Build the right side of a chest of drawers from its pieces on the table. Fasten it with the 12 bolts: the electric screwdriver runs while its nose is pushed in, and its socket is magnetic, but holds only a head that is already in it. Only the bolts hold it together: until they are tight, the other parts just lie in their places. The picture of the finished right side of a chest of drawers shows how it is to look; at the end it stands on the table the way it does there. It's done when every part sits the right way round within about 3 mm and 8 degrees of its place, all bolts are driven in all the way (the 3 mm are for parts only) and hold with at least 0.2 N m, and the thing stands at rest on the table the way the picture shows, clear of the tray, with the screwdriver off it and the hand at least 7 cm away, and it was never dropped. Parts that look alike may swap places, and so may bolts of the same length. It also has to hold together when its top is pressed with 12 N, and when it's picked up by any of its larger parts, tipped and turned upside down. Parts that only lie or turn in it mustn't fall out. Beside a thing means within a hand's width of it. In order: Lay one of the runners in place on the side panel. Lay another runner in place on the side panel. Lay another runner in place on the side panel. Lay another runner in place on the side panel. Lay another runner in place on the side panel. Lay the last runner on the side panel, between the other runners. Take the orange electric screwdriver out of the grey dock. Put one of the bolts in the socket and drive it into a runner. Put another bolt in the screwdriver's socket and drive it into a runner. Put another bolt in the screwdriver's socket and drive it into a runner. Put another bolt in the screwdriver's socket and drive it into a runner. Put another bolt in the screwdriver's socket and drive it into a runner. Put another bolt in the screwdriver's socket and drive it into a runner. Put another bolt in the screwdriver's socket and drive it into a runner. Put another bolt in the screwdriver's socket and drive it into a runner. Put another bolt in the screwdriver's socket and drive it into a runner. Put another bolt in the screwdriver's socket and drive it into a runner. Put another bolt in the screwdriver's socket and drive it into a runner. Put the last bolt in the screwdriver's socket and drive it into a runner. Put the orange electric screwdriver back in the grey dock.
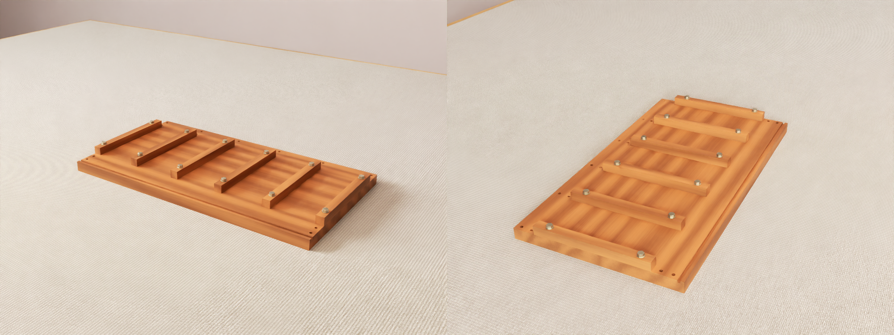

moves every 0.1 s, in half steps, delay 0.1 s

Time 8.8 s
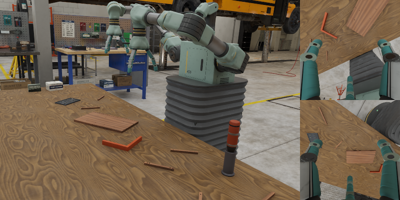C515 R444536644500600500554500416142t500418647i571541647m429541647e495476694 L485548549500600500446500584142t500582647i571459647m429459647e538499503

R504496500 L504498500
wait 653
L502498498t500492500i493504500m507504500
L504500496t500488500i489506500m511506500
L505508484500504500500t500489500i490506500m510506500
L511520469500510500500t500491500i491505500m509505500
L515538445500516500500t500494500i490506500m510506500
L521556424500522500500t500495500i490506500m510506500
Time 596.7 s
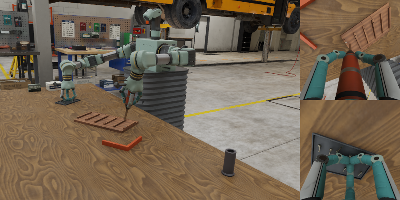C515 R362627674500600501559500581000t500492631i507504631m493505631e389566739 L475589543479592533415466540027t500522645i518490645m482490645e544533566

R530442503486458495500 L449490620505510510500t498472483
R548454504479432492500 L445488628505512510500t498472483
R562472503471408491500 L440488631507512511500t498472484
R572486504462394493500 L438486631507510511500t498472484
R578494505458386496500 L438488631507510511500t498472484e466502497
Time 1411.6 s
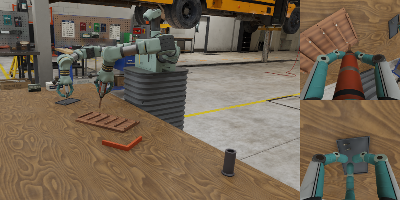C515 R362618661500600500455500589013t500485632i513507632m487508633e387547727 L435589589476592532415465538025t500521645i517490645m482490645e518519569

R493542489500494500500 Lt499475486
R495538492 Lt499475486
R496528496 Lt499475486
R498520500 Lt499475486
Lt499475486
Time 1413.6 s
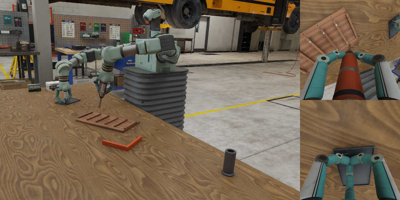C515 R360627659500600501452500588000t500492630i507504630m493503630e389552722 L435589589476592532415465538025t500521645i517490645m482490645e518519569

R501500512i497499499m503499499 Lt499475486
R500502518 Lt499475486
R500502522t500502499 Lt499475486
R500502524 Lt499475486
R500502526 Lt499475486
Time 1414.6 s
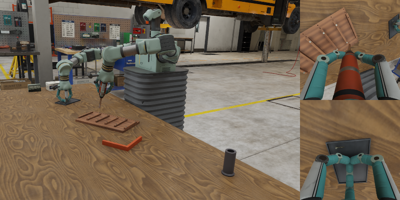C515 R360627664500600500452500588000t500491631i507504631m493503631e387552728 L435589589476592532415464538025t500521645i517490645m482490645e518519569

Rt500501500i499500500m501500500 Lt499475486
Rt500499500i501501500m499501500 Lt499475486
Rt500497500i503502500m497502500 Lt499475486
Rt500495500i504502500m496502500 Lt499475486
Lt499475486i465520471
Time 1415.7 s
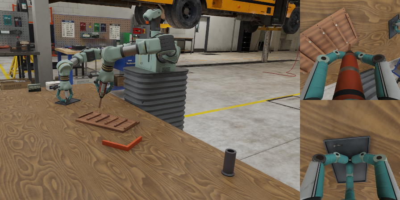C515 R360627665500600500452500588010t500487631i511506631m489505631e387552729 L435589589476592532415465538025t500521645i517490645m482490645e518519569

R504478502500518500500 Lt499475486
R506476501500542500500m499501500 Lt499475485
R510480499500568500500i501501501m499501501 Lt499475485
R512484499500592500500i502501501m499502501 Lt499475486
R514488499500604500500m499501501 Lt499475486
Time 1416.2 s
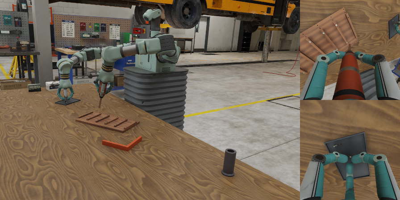C515 R361624665500600500474500596012t500485632i511506631m488506631e387551729 L435589589476592532415465538025t500521645i517490645m482490645e518519569

R516490499500612500500i501501501m499501501 Lt499475486
R516490499500610502500 Lt499475485
R516492499500606502500e504522498 Lt499475485
R514492499500590500500 Lt499475486
R510494501500564500500 Lt499475486
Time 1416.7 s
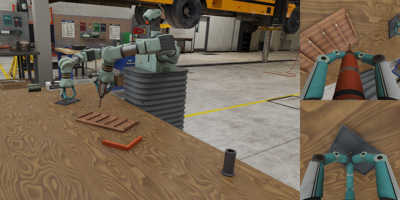C515 R363623664500600500544500590014t500485632i513508633m487507632e387552731 L435589589476592532415465538025t500521645i517490645m482490645e518519569

R506494501500538500500 Lt499475486
R504496500500518500500 Lt499475485
Lt499475485
R502498502 Lt499475486
Lt499475486
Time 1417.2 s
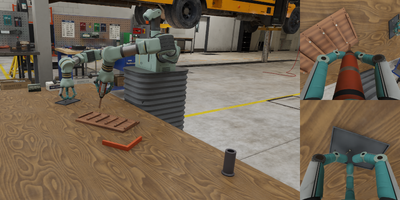C515 R364622664500600500563500577014t500485632i513508633m487507632e387554731 L435589589476592532415465538025t500521645i517490645m482490645e518519569

Lt499475486
Lt499475485
Lt499475485
Lt499475486
Lt499475486
Lt499475486
Lt499475485
Lt499475485
Lt499475485
Lt499475486
Lt499475486
Lt499475485
Lt499475485
Lt499475485
Lt499475486
Lt499475486
Lt499475485
Lt499475485
Lt499475485
Lt499475486
Lt499475486
Lt499475485
Lt499475485
Lt499475485
Lt499475486
Lt499475486
Lt499475485
Lt499475485
Lt499475485
Lt499475485
Lt499475485
Lt499475485
Lt499475485
Lt499475485
Lt499475485
Lt499475485
Lt499475485
Lt499475485
Lt499475485
Lt499475485
Lt499475485
Lt499475485
Lt499475485
Lt499475485
Lt499475485
Lt499475485
Lt499475485
Lt499475485
Lt499475485
Lt499475485
Lt499475485
Lt499475485
Lt499475485
Lt499475485
Lt499475485
Lt499475485
Lt499475485
Lt499475485
Lt499475485
Lt499475485
Lt499475485
Lt499475485
Lt499475485
Lt499475485
Lt499475485
Lt499475485
Lt499475485
Lt499475485
Lt499475485
Lt499475485m538517468
Lt499475485
Lt499475485
Lt499475485
Lt499475485
Lt499475485
Lt499475485
Lt499475485
Lt499475485
Lt499475485
Lt499475485
Lt499475485
Lt499475485
Lt499475485
Lt499475485
Lt499475485
Lt499475485
Lt499475485
Lt499475485
Lt499475485
Lt499475485
Lt499475485
Lt499475485
Lt499475485
Lt499475485i464519470
Lt499475485
Lt499475485
Lt499475485
Lt499475485
Lt499475485
Lt499475485
Lt499475485
Lt499475485
Lt499475485
Lt499475485
Lt499475485
Lt499475485
Lt499475485
Lt499475485
Lt499475485
Lt499475485
Lt499475485
Lt499475485
Lt499475485
Lt499475485
Lt499475485
Lt499475486
Lt499475486
Lt499475485
Lt499475485
Lt499475485
Lt499475485
Lt499475486
Lt499475486
R502496502500502500500 Lt499475485
R502496502500504500500 Lt499475485
R500494500500516500500 Lt499475485
R500490498500528500500 Lt499475486
R498486496500550500500 Lt499475486
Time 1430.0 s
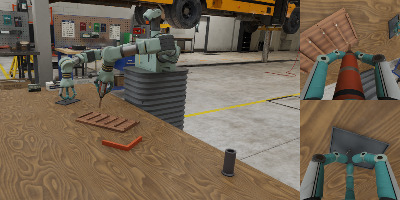C515 R364622664500600500565500576014t500485632i513508633m487507632e387554731 L435589589476592532415465538025t500521645i517490645m482490645e518519569

R498482496500570500500 Lt499475485
R496480496500584502500 Lt499475485
R495478494500590502500 Lt499475485
R497480494500580500500 Lt499475486
R496482496500564500500 Lt499475486
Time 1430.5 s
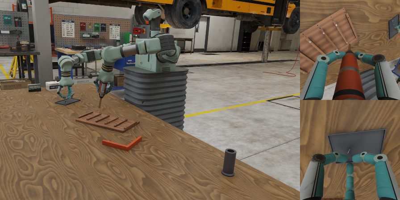C515 R363619662500600500591500541014t500485632i513508633m487507632e387555729 L435589589476592532415465538025t500521645i517490645m482490645e518519569

R500488498500542500500 Lt499475485
R500492500500524500500 Lt499475485
Lt499475485
Lt499475486
Lt499475486
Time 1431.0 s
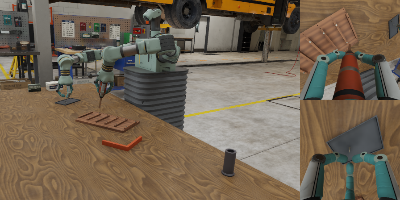C515 R362617661500600500599500512014t500485632i513508633m487507632e388555728 L435589589476592532415465538025t500521645i517490645m482490645e518519569

Lt499475485
Lt499475485
Lt499475485
Lt499475486
Lt499475486
Lt499475486
Lt499475485
Lt499475485
Lt499475485
Lt499475486
Lt499475486
Lt499475486
Lt499475485
Lt499475485
Lt499475485
Lt499475486
Lt499475486
Lt499475486
Lt499475485
Lt499475485
Lt499475486
Lt499475486
Lt499475486
Lt499475485
Lt499475485
Lt499475486
Lt499475486
Lt499475486
Lt499475485
Lt499475485
Lt499475486
Lt499475486
Lt499475486
Lt499475485
Lt499475485
Lt499475486
Lt499475486
Lt499475486
Lt499475485
Lt499475485
Lt499475486
Lt499475486
Lt499475486
Lt499475485
Lt499475485
Lt499475486
Lt499475486
Lt499475486
Lt499475485
Lt499475485
Lt499475486
Lt499475486
Lt499475486
Lt499475485
Lt499475485
Lt499475486
Lt499475486
Lt499475486
Lt499475485
Lt499475485
Lt499475486
Lt499475486
Lt499475486
Lt499475486
Lt499475485
Lt499475485
Lt499475486
Lt499475486
Lt499475486i465520470
Lt499475486
Lt499475485
Lt499475485
R502500502 Lt499475486
R502506502 Lt499475486
R502520502 Lt499475486
R502538502498502502500 Lt499475485
R500546504 Lt499475485
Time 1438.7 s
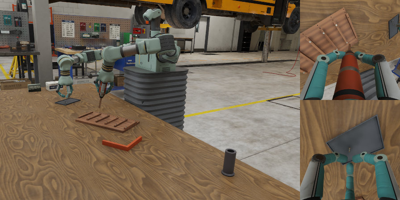C515 R362618661500600500599500511014t500485632i513508633m487507632e388555728 L435589589476592532415465538025t500521645i517490645m482490645e518519569

R500546504 Lt499475486
R500536504 Lt499475486
R502526502500500500500 Lt499475486
R502518502 Lt499475485
R502510502 Lt499475485
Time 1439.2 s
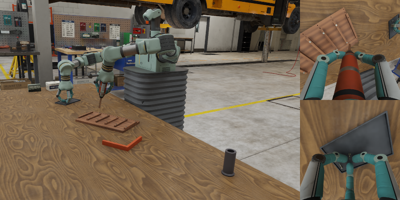C515 R362627662500600500599500511014t500485632i513508633m487507632e389560728 L435589589476592532415465538025t500521645i517490645m482490645e518519569

R502506502 Lt499475486
Lt499475486
Ri501500501 Lt499475486
Rt500503501i499499501m501499501 Lt499475486
Rt500501499i498499499m502499499 Lt499475485
Rt500503498i495497497m504497497 Lt499475485
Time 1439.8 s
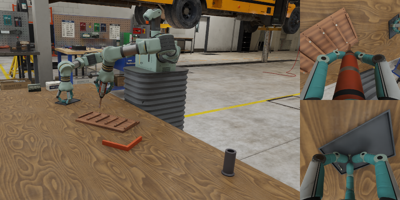C515 R362628661500600500599500511012t500486632i512507632m488507632e389561727 L435589589476592532415464538025t500521645i517490645m482490645e518519569

Rt500504498i493496496m507496496 Lt499475486
Lt499475486
Lt499475486
Rt500502500m503499499 Lt499475486i464519470m538518468
Rt500500501i499500500m501500500 Lt499475486
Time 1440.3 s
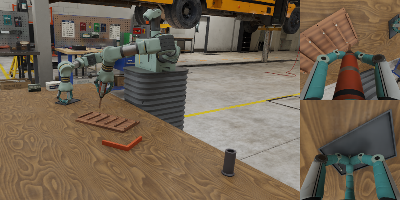C515 R362628661500600500599500511001t500491630i507504629m493503629e389561727 L435589589476592532415465538025t500521645i517490645m482490645e518519569

Lt499475486
Rt500500501 Lt499475486
Ri498499500 Lt499475486
Lt499475486
Lt499475486
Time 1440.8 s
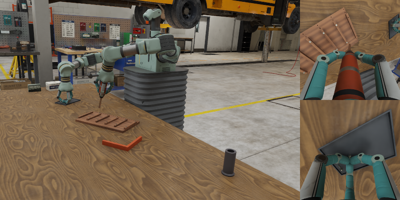C515 R362628661500600500599500511001t500491630i507504630m493503630e389561727 L435589589476592532415465538025t500521645i517490645m482490645e518519569

Rm502500500 Lt499475486
Lt499475486
Rt500501500 Lt499475486
Lt499475486
Lt499475486
Lt499475486
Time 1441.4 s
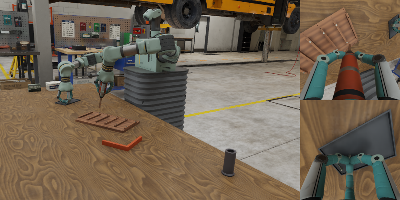C515 R362628661500600500599500511001t500491630i507504630m493503630e389561727 L435589589476592532415465538025t500521645i517490645m482490645e518519569

Lt499475486
Lt499475486
Lt499475486
Lt499475486
Lt499475486
Lt499475486
Lt499475486
Lt499475486
Lt499475486
Lt499475486
Lt499475486
Lt499475486
Lt499475486
Lt499475486
Lt499475486
Lt499475486
Lt499475486
R504498504 Lt499475486
R504490504 L502494502t499475486
R504478504 Lt499475486
R506460505498494500500 Lt499475486
R510444505496484498500m502499499 Lt499475486
R521444508490460495500i497499499 Lt499475485
R533454511486436495500 Lt499475485
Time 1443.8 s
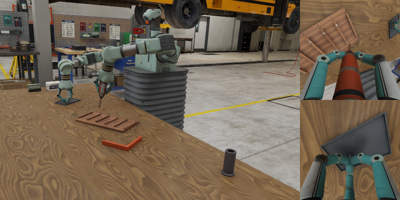C515 R362624662500600499599500513001t500491631i507504631m493503630e388559728 L435589589476592532415465538025t500521645i517490645m482490645e518519569

R543470514478412494500t500502500e492500551 Lt499475486
R551484516474396496500 Lt499475486
R555492519470388497500m503499499 L501496506t499475486
R557496519468386501500i497498498 L499494512t499475486
R559496519466386503500t500502499 L495492532504498502500t499475486
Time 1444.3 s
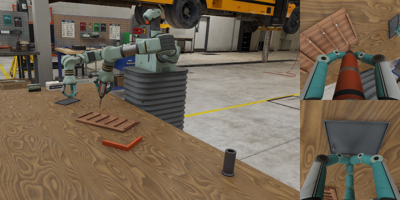C515 R371618663507599488577502563000t500492631i507504631m493504631e387557739 L435589589476592532415465538025t500521645i517490645m482490645e518519569

R561498519463386507500 L491490557508496503500t499475486
R561498519461386511500 L486488587512494505500t499475486
R559498519457388514500 L482486611516492505500t499475486
R559498519454390518500 L479484625517492508500t499475486
R557498519454392522500 L478484633520492506500t499475486
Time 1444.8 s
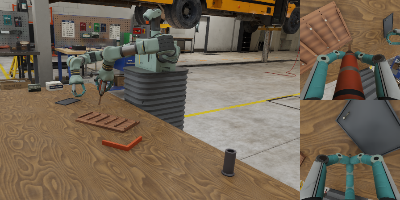C515 R382618666517595473511525596000t500492631i507504631m493503631e387560752 L433588600474589536414461534025t500521645i517490645m482490645e517519569

R557498517452392526500 L478482633520492506500t499475486e459504510
R557498517449394528500 L478482635522492506500t499475486
R557498517447396532500 L478482633522492506500t499475486
R557496519445398533500 L476482632522492506500t499475486
R557496517442402539500 L477486628520492506500t499475486e438500521
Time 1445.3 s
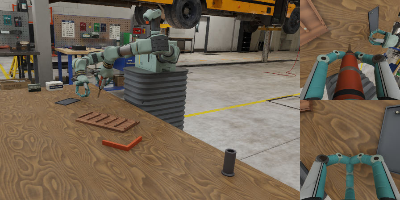C515 R392618669526588461448547572000t500492631i507504631m493503631e389563763 L428586623469584545414455525025t500521645i517490645m482490645e510520571

R557498517440404539500 L477490624520492506500t499475485
R553498517444416539500 L477502608516494505500t499475486
R545498514451428536500 L478516590512496503500t499475486
R533498509464448527500 L478528566t499475486
R522498506479468516500 L482534547t499475486
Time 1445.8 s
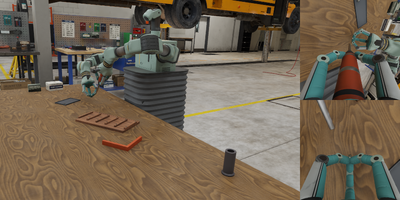C515 R404618672534577447409541501000t500492631i507504631m493503631e392566773 L422585649463576554415449514025t500521645i517490645m482490645e498520575

R514498501489484507500 L487530531t499475486
L492524519t499475486
L497514512t499475486
L499504506t499475486
Lt499475485
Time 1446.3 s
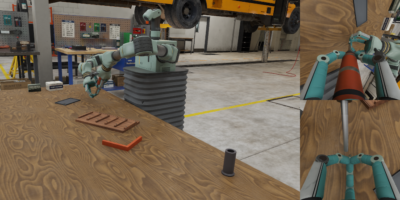C515 R406618673537574444407534484000t500492631i507504631m493503631e393568775 L419591656463575555415449513025t500521645i517490645m482490645e490523579

Lt499475485
Lt499475486
Lt499475486
Lt499475486
Lt499475486
Lt499475486
Lt499475486
Lt499475486
Lt499475485
Lt499475485
Lt499475486
Lt499475486
Lt499475486
Lt499475486
Lt499475486
Lt499475486
Lt499475486
Lt499475485
Lt499475485
Lt499475486
Lt499475486
Lt499475486
Lt499475486
Lt499475486
Lt499475486
Lt499475486
Lt499475485
Lt499475485
Lt499475486
Lt499475486
Lt499475486
Lt499475486
Lt499475486
Lt499475486
Lt499475486
Lt499475485
Lt499475485
Lt499475486
Lt499475486
Lt499475486
Lt499475486
Lt499475486
Lt499475486
Lt499475486
Lt499475485
Lt499475485
Lt499475486
Lt499475486
L502498500t499475486
L498498500t499475486
L494502497t499475486
L492502497t499475486
L494504497t499475486
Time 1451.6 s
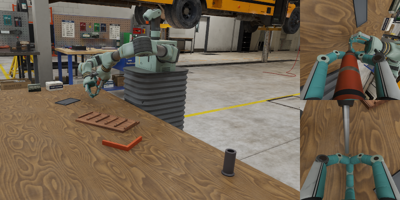C515 R406618673537574444407534484000t500492631i507504631m493503631e393568775 L419592656463575555415449513025t500521645i517490645m482490645e490523579

R502496500 L496502500t499475486
L498502500t499475485
Lt499475485
Lt499475486
Lt499475486
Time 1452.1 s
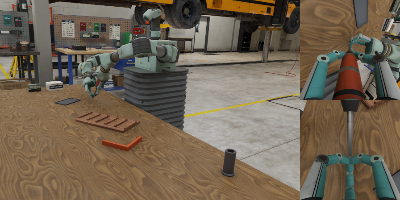C515 R406618673537574444407534484000t500492631i507504631m493503631e393567775 L417593656463575555415449513025t500521645i517490645m482490645e489525579

Lt499475486
Lt499475486
Lt499475486
Lt499475486
Lt499475486
Lt499475485
Lt499475485
Lt499475486
Lt499475486
R502496500 Lt499475486
Lt499475486
Lt499475486
Lt499475486
Lt499475486
Lt499475486
Lt499475485
Lt499475485
Lt499475486
Lt499475486
Lt499475486
Lt499475486
Lt499475486
Lt499475486
Lt499475486
L502496502t499475486
L499498506t499475485
L499500508t499475485e489498507
Lt499475486
L502500502t499475486
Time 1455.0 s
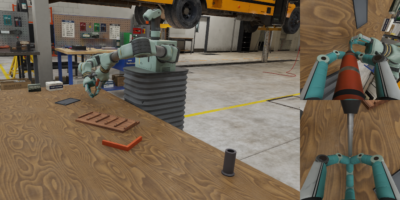C515 R406618673537574444407534484000t500492631i507504631m493503631e393567775 L417593656463575555415449513025t500521645i517490645m482490645e488525580

Lt499475486
Lt499475486
Lt499475486
L504496500t499475485
L504494498t499475485
L506492497t499475486
L506490497t499475486
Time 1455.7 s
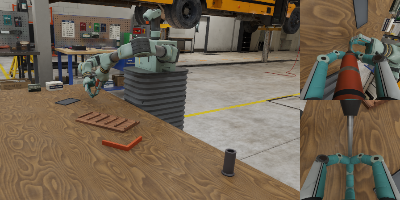C515 R406618673537574444407534484000t500492631i507504631m493504631e393567775 L417594656463575555415449513025t500521645i517490645m482490645e488524580

L506488495t499475486
Lt499475486
Lt499475486
Lt499475486
Lt499475486
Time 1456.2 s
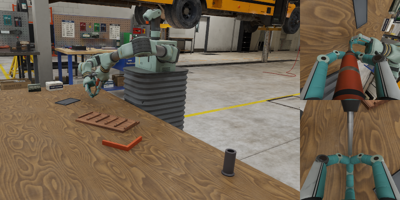C515 R406618673537574444407534484000t500492631i507504631m493504631e393567775 L417593655463575555415449513025t500521645i517490645m482490645e489524579

Lt499475486
Lt499475486
Lt499475486
Lt499475486
Lt499475486
Lt499475486
Lt499475486
Lt499475486
Lt499475486
Lt499475486
Lt499475486
Lt499475486
Lt499475485
Lt499475485
Lt499475486
Lt499475486
Lt499475486
Lt499475486
Lt499475486
Lt499475486
Lt499475486
Lt499475486
Lt499475486
Lt499475486
Lt499475486
Lt499475486
Lt499475486
Lt499475486
Lt499475486
Lt499475485
Lt499475486
Lt499475486
Lt499475486
Lt499475486
Lt499475486
Lt499475486
Lt499475486
Lt499475486
Lt499475486
Lt499475485
Lt499475485
Lt499475486
Lt499475486
Lt499475486
Lt499475486
Lt499475486
Lt499475486
Lt499475486
Lt499475486
Lt499475486
Lt499475486
Lt499475486
Lt499475486
Lt499475486
Lt499475486
Lt499475486
Lt499475486
Lt499475486
Lt499475486
Lt499475486
Lt499475486
Lt499475486
Lt499475486
Lt499475486
Lt499475486
Lt499475486
Lt499475486
Lt499475486
Lt499475486
Lt499475486
Lt499475486
Lt499475486
Lt499475486
Lt499475486
Lt499475486
Lt499475486
Lt499475486
Lt499475486
Lt499475486
Lt499475486
Lt499475486
Lt499475486
Lt499475486
Lt499475486
Lt499475486
Lt499475486
Lt499475486
Lt499475486
Lt499475486
Lt499475486
Lt499475486
Lt499475486
R504500500i497499498 Lt499475486
Rt500501500i499499500m501500500 Lt499475486
R502500502t500499500i501500500m499500500 Lt499475486
R502498502t500498500i502501500m498501500 Lt499475486
Rt500498500 Lt499475486
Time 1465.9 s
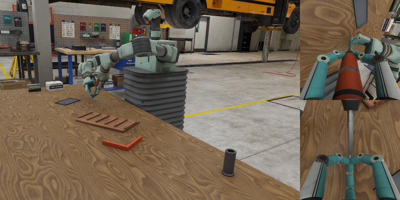C515 R406618673537574444407534484000t500491632i507504632m493504631e393568775 L417593655463575555415449513025t500520645i517490645m482490645e489524579

Rt500498500i502501500m498501500 Lt499475486
Rt500497500i503502500m497502500 Lt499475486
Rt500496501i504502501m496503501 Lt499475486
Ri503502501 L504494498t499475486
L507486493t499475486
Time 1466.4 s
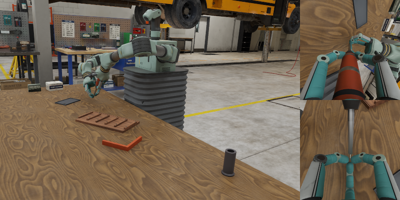C515 R406618673537574444407534484009t500487632i511506632m490506631e393568775 L417592655463575555415449513025t500521645i517490645m482490645e489524579

Rt500499500i501501500 L509480485t499475486
L509472467494500499500t499475486
L507470446488502495500t499475486
L497470417479504490500t499475486
R502498502 L487472392471506487500t499475486
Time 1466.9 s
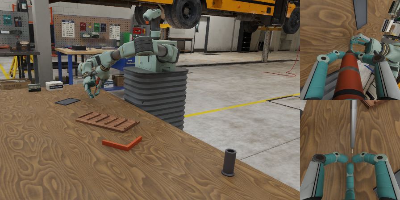C515 R406618673537574444407534484013t500485632i512507632m488507632e393568775 L418590652463576554415449514025t500521645i517490645m482490645e492522578

R496504504 L481476378465508483500t499475486
R490508505504502502500 L475478369461508483500t499475486
R472508502512506503500 L475480367460508480500t499475486
R454506496522512504500 L474480363460508480500t499475486
R429498480536520507500 L474478361460508478500t499475486
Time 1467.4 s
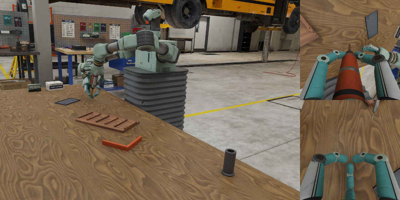C515 R405619674536575445407534485013t500485632i513507632m488507632e393567775 L415587631473588539412461526025t500521645i517490645m482490645e492515580

R411488466547526510500 L472480361460510478500t499475486
R396480453555532515500 L472478363460510478500t499475486
R386474446559536517500 L471482367462510479500t499475486
R384474444558538521500 L476490379466508481500t499475486
R382472444556540523500 L481502398469506483500t499475486
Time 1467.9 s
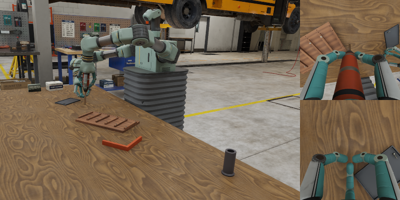C515 R387619668523591465405528510013t500485632i513507632m488507632e387559758 L409584600489599513410485540025t500521645i517490645m482490645e484509587

R390478446552538525500 L490520429477504488500t499475486
R402484451546536524500 L496530457t499475486e467538511
R425494463536528521500 L502528482492502497500t499475486
R448502475525520516500 L503518494t499475486
R471506487 Lt499475486
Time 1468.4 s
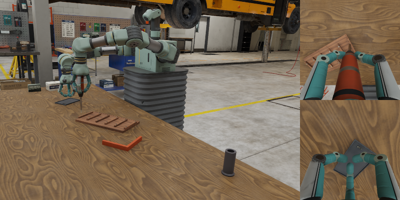C515 R365616658505600494409507540013t500485632i513507632m488507632e387546728 L406588586498600500410498544025t500521645i517490645m482490645e477513591

R488506495 L502500502t499475486
R496504500502502504500 Lt499475486
Lt499475486
R502500502 Lt499475486
R504498502500500500500 Lt499475486
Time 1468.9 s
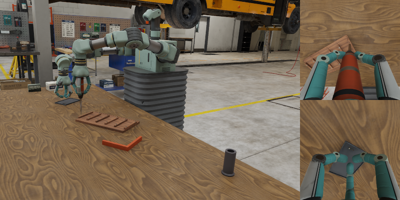C515 R361617657500600500411500545013t500485632i513507632m488507632e388546721 L406589586497600499411498545025t500521645i517490645m482490645e477514591

Lt499475486
Lt499475486
Lt499475486
Lt499475486
Lt499475486
Lt499475486
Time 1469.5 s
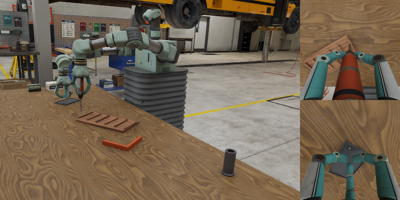C515 R361617657500600500411500545013t500485632i513507632m488507632e388546721 L406589585497600499411498545025t500521645i517490645m482490645e477514591

Lt499475486
Lt499475486
Lt499475486
Lt499475486
Lt499475486
Lt499475486
Lt499475486
Lt499475486
Lt499475486
Lt499475486
Lt499475486
Lt499475486
Lt499475486
Lt499475486
Lt499475486
Lt499475486
Lt499475486
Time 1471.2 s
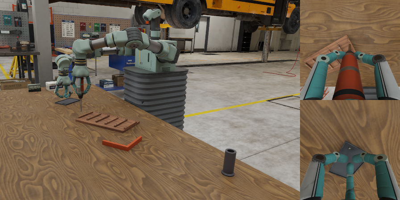C515 R361617657500600500411500545013t500485632i513507632m488507632e388546721 L406589585497600499411498545025t500521645i517490645m482490645e477514591

Lt499475486
Lt499475486
Lt499475486
Lt499475486
L502498500t499475486
L500502500t499475486
L500506498t499475486
L500506498t499475486
L500504500t499475486
Lt499475486
